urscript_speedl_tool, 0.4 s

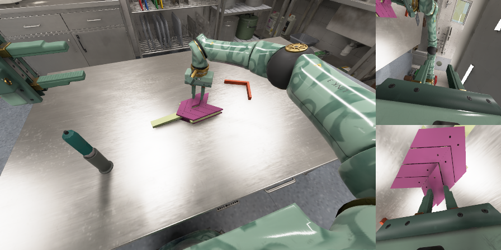R 46 441 514, 0 100 -2, -97 0 24, 27. L -213 135 247, 95 1 30, 1 -100 2, 42. Base. Head -18 52. Camera 495, 0 79 62, 100 0 0

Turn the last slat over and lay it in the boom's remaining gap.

speedl(in_tool([-0.001, 0.000, 0.004, 0.00, 0.00, 0.00]), a=5) # right
rq_move(255) # right
speedl(in_tool([0.000, 0.000, 0.000, 0.00, 0.00, 0.00]), a=5) # left
rq_move(157) # left
set_base([0.000, 0.000, 0.000])
set_head([0.00, 0.00])
